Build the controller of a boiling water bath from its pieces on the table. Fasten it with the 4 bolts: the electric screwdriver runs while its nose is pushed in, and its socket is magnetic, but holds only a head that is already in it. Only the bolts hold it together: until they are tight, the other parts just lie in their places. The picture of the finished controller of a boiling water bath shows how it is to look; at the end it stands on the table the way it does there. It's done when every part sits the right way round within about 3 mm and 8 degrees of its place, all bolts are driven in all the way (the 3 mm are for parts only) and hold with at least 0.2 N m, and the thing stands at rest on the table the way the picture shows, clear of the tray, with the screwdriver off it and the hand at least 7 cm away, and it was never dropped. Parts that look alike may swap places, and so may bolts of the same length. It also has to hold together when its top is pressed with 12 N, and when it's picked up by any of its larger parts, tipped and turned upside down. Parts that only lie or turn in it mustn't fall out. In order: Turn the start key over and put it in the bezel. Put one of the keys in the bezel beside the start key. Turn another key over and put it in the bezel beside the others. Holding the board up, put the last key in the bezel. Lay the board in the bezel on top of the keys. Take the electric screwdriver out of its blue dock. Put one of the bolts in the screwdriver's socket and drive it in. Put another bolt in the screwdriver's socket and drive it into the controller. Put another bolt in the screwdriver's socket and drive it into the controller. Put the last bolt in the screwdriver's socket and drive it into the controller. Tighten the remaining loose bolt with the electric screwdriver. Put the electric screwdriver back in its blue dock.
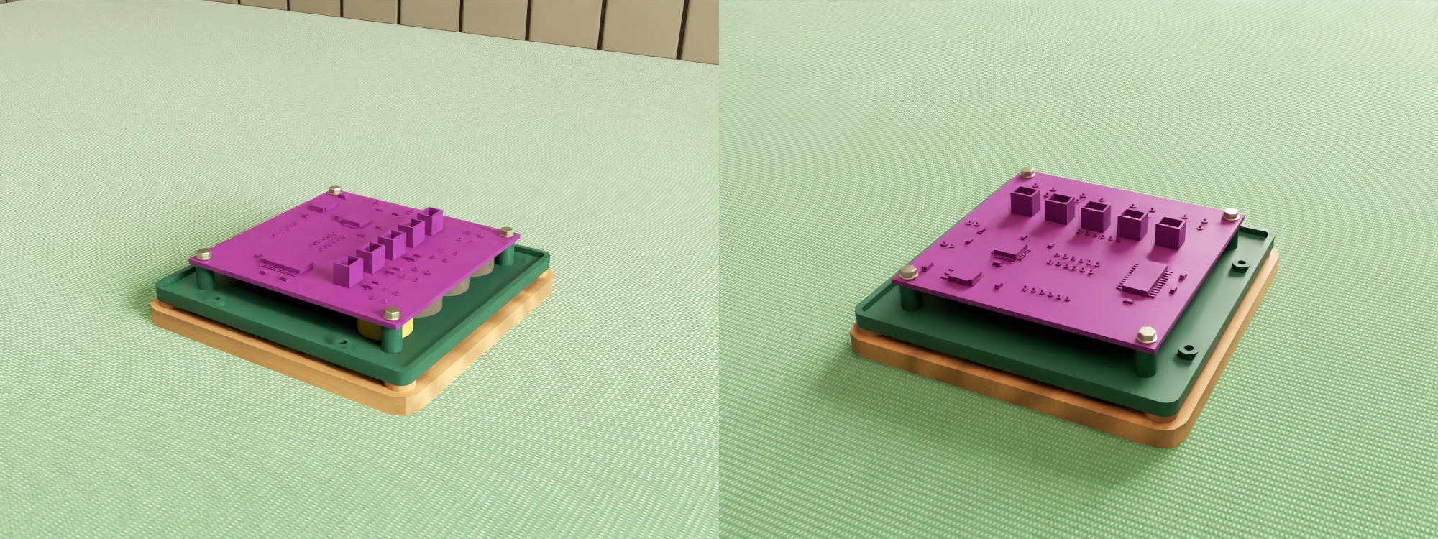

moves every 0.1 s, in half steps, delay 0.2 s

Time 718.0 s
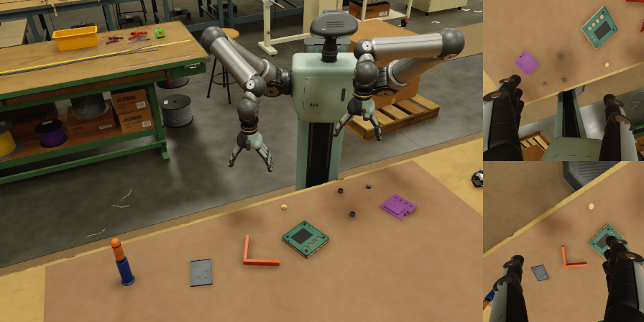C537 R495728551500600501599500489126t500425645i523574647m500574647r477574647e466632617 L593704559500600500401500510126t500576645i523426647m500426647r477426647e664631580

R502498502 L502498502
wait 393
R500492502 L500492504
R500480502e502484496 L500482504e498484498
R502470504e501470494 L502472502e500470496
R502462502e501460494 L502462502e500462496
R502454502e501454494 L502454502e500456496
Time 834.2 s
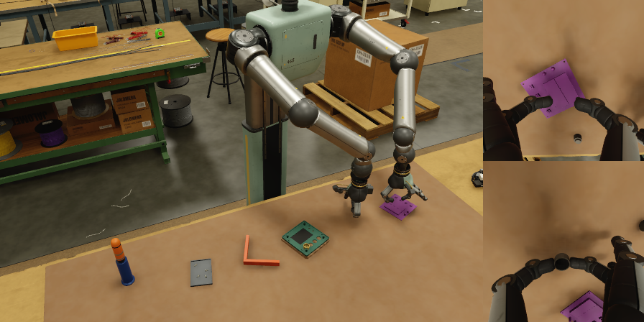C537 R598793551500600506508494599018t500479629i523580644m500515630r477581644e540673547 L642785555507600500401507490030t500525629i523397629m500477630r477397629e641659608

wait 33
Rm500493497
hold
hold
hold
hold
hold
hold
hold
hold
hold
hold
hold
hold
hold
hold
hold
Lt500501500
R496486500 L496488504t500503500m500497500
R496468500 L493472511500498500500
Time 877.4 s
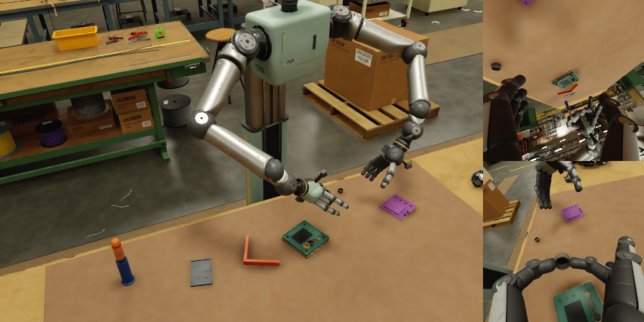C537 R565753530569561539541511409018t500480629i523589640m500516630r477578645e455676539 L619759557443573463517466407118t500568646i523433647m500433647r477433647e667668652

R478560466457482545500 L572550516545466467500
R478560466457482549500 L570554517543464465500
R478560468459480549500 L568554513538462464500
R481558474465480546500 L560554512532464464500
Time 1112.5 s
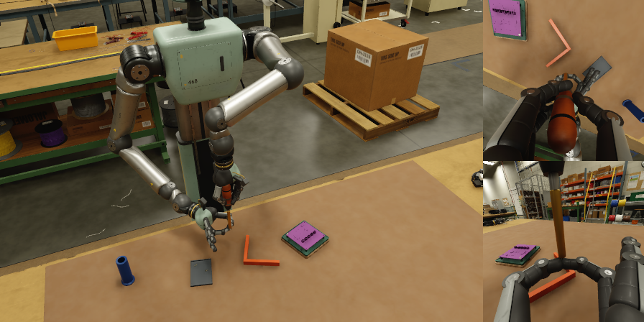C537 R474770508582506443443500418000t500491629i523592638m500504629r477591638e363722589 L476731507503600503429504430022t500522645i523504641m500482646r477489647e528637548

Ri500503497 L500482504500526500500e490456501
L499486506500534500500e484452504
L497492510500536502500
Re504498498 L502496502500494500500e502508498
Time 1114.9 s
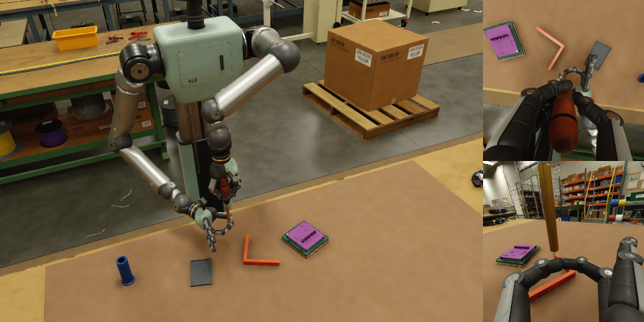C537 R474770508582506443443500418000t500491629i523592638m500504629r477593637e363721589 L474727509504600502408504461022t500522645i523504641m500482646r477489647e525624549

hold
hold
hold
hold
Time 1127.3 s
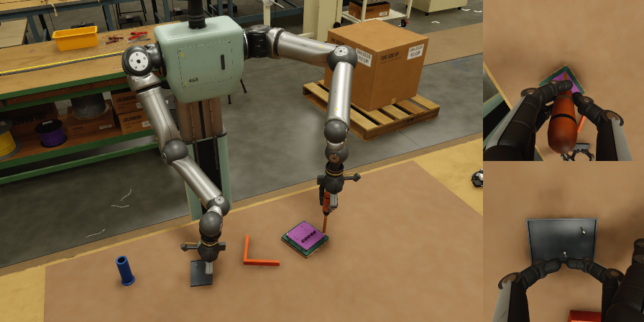C537 R452794485484599504483493598006t500487628i523602629m500511630r477603629e424714555 L565753519498600503503503400022t500522645i523504641m500482646r477489647e577641579

hold
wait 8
Lm500515495
hold
hold
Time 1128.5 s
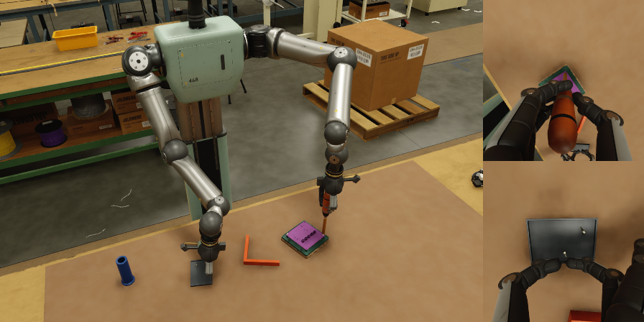C537 R452794485484599504483493598006t500487628i523602629m500511630r477603629e424714555 L564754519497600503503504400022t500522645i523504641m500482646r477489647e576642579

hold
Lm500515494
hold
hold
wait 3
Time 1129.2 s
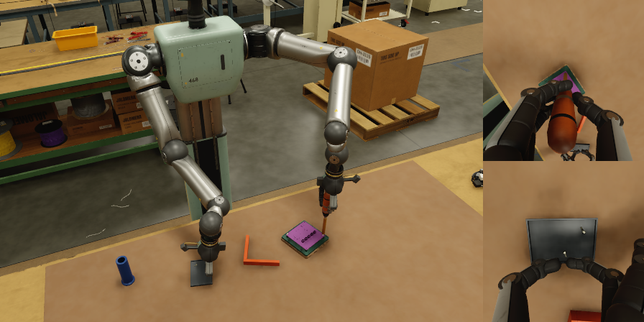C537 R452794485484599504483493598006t500487628i523602629m500511630r477603629e424714555 L564754519497600503503504400022t500522645i523504641m500482646r477489647e576642579

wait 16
L498496502
hold
L498498502
L498498502
L498498502
L498498502
L498500502
L498502502
L498496502
hold
hold
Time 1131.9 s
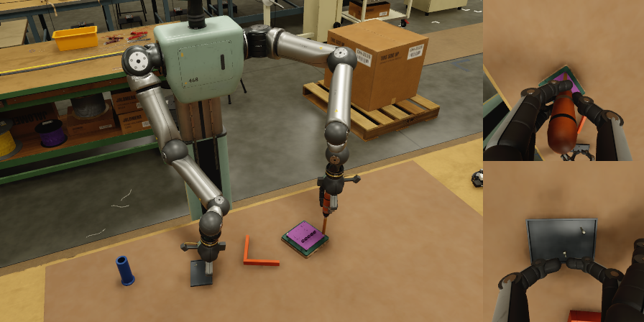C537 R452794485484599504483493598006t500487628i523602629m500511630r477603629e425714555 L565755519497600503503503400022t500522645i523504641m500482646r477489647e576642579

hold
hold
hold
hold
hold
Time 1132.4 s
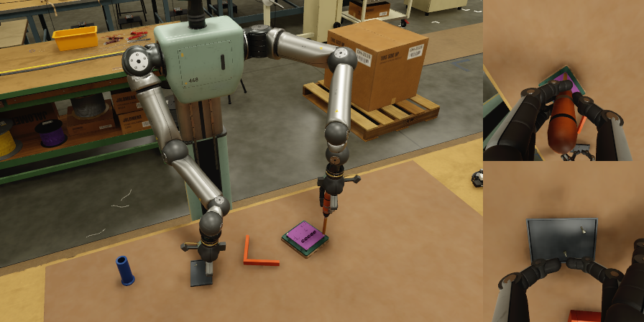C537 R452794485484599504483493598006t500487628i523602629m500511630r477603629e424714555 L565755519497600504503504400022t500522645i523504641m500482646r477489647e576642579

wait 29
L496494502
hold
L498494500
hold
hold
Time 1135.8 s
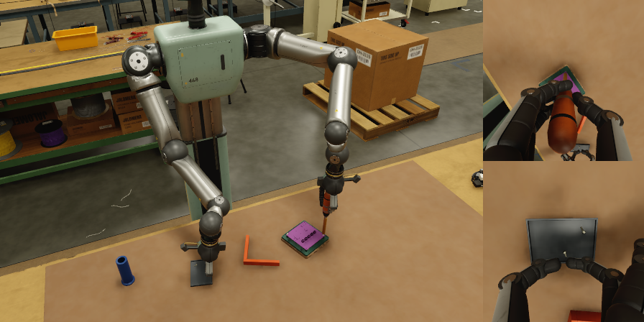C537 R452794485484599504483493598006t500487628i523602629m500511630r477603629e424714555 L565754519497600503503504400022t500522645i523504641m500482646r477489647e577642579

L496496502
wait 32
L498496502
hold
hold
L498498502
hold
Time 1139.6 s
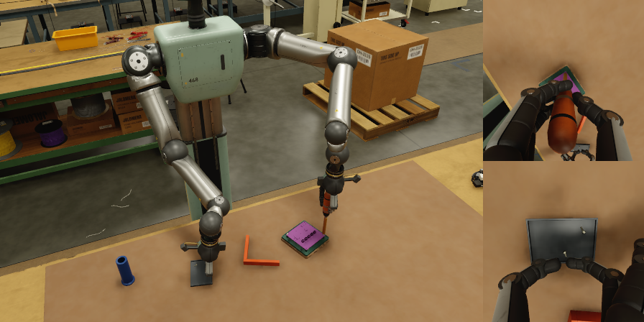C537 R452794485484599504483493598006t500487628i523602629m500511630r477603629e424714555 L565754519497600503503504400022t500522645i523504641m500482646r477489647e577642579

L496498502
L496498502
L496500502
hold
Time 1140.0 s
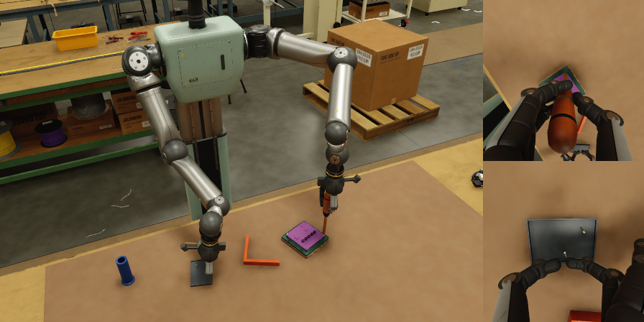C537 R452794485484599504483493598006t500487628i523602629m500511630r477603629e424714555 L565755519497600503503504400022t500522645i523504641m500482646r477489647e577642579

L498498500
hold
L496498500
hold
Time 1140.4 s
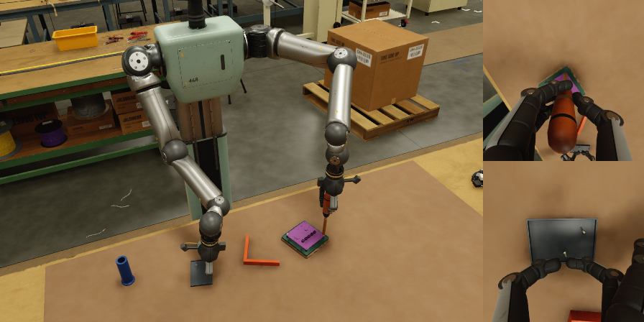C537 R452794485484599504483493598006t500487628i523602629m500511630r477603629e424714555 L565755519497600503503504400022t500522645i523504641m500482646r477489647e576643579

L498498502
hold
L498498502
hold
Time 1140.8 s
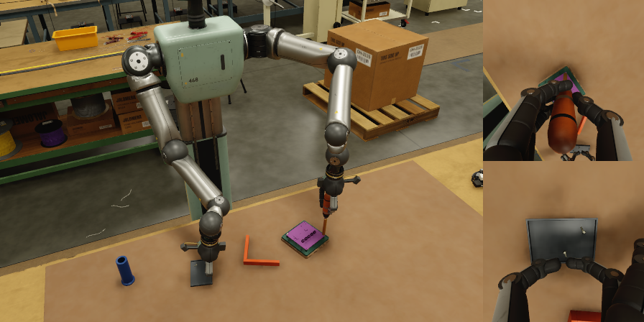C537 R452794485484599504483493598006t500487628i523602629m500511630r477603629e424714555 L565756519497600503503504400022t500522645i523504641m500482646r477489647e576643579

L496498500
L496500500
hold
L498496502
hold
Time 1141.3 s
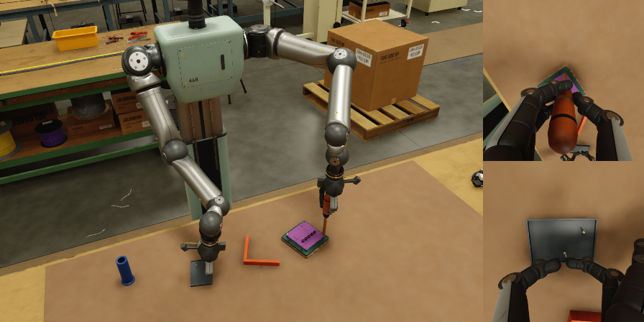C537 R452794485484599504483493598006t500487628i523602629m500511630r477603629e424714555 L565756519497600503503503400022t500522645i523504641m500482646r477489647e576643579

hold
hold
hold
hold
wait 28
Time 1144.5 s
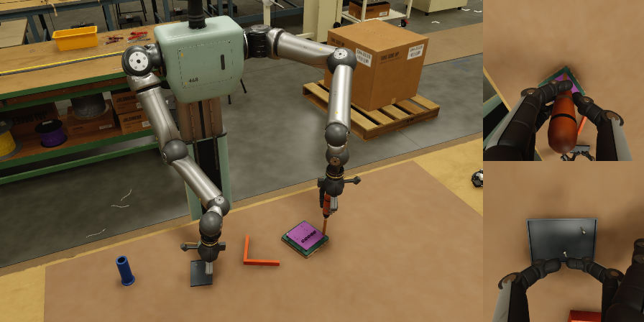C537 R452794485484599504483493598006t500487628i523602629m500511630r477603629e424714555 L565756519497600503503504400022t500522645i523504641m500482646r477489647e576643579

hold
hold
L496498502
hold
hold
L498498502
L498500502
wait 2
L496500502
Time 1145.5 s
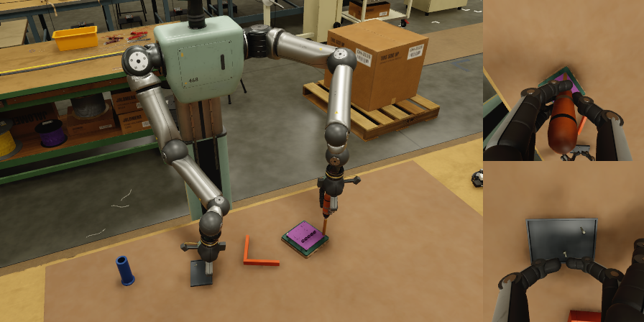C537 R452794485484599504483493598006t500487628i523602629m500511630r477603629e425714555 L565756519497600503503503400022t500522645i523504641m500482646r477489647e576643579

hold
hold
hold
hold
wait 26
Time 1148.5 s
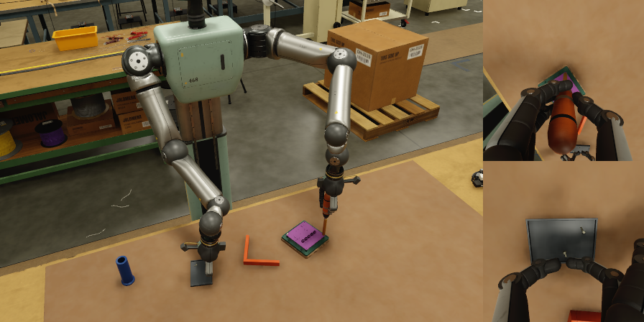C537 R452794485485599504483493598006t500487628i523602629m500511630r477603629e425714555 L565756519497600503503503400022t500522645i523504641m500482646r477489647e576643579

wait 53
L498506502
L498512502
L498516502
L496516502
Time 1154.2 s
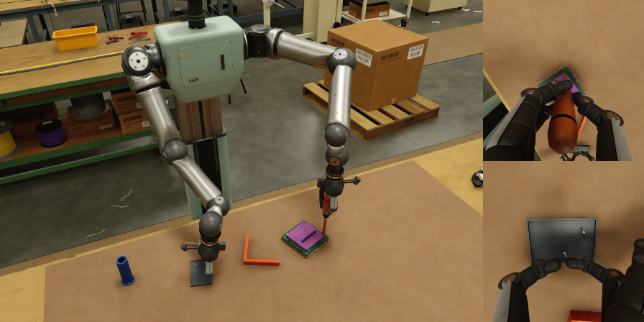C537 R452794485485599504483493598006t500487628i523602629m500511630r477603629e425714555 L565757519497600503503503400022t500522645i523504641m500482646r477489647e576643579

L496516504
Lr500516493
hold
Lt500478490m500513496r500514494
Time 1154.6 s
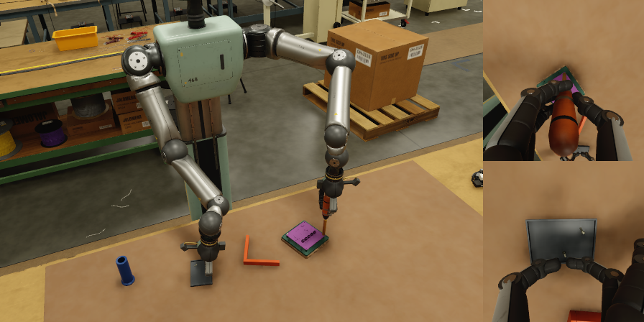C537 R452794485485599504483494598006t500487628i523602629m500511630r477603629e425714555 L565757519497600503503503400021t500522644i523504641m500482646r477489646e576644578

hold
hold
Lt500480491r500516494
Lm500515496
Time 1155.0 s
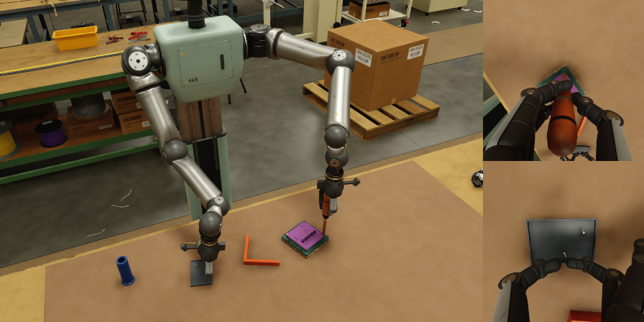C537 R452794485485599504483493598006t500487628i523602629m500511630r477603629e425714555 L565758519497600503503503400021t500520644i523504641m500481646r477488646e576644578

L501514506t500480492
hold
hold
hold
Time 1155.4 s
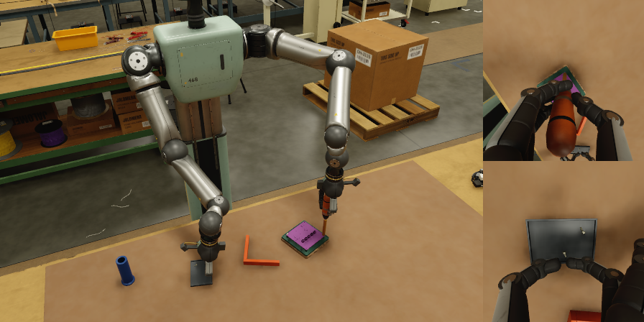C537 R452794485485599504483493598006t500487628i523602629m500511630r477603629e425714555 L565758519497600503503503400021t500520644i523504641m500481646r477488646e576645578

hold
hold
hold
hold
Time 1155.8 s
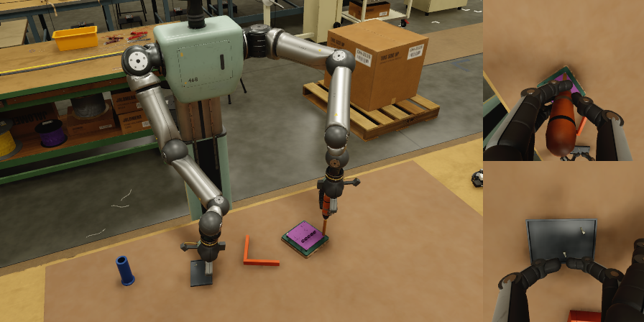C537 R452794485485599504483493598006t500487628i523602629m500511630r477603629e425714555 L565758519497600503503503400022t500520644i523504641m500481646r477488646e576645578

hold
L499514506
hold
L500512504
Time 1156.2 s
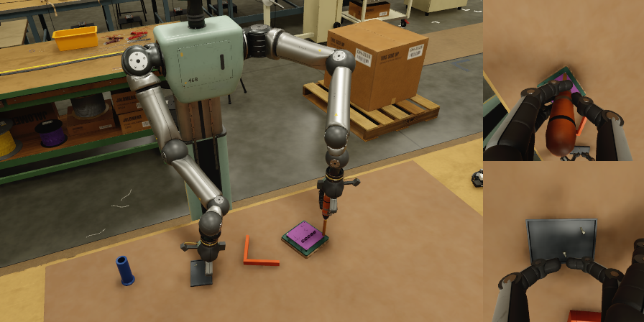C537 R452794485485599504483493598006t500487628i523602629m500511630r477603629e425714555 L565758519497600503503503400022t500520644i523504641m500481646r477488646e576645578

Lm500516495
L498512504
hold
Lt500481492
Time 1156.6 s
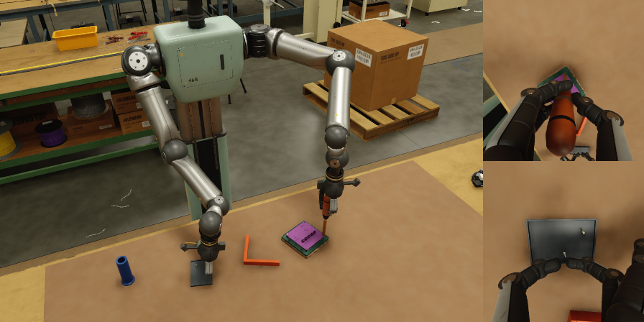C537 R452794485485599504483493598006t500487628i523602629m500511630r477603629e425714555 L565758519497600503503503400022t500520644i523504641m500481646r477488646e576645578

hold
hold
L500512504
hold
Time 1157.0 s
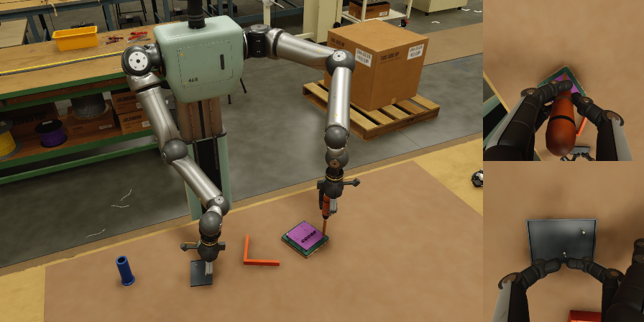C537 R452794485485599504483493598006t500487628i523602629m500511630r477603629e425714555 L565758519497600503503503400022t500520644i523504641m500481646r477488646e576645578

hold
Lt500482493m500525491r500501500
Lm500528490r500495503
Lr500494504
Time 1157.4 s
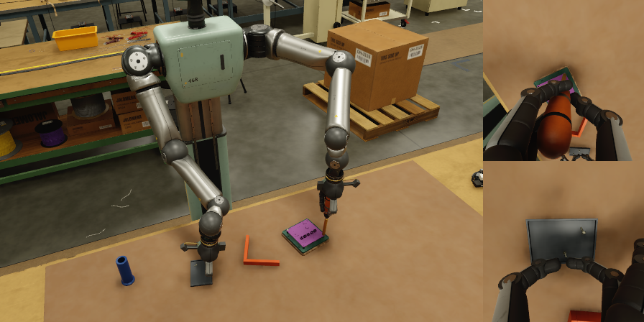C537 R452794485485599504483493598006t500487628i523602629m500511630r477603629e425714555 L565759519497600504504504400024t500517643i523504641m500475647r477502641e575645578

Lm500529489
Lm500530488
hold
hold
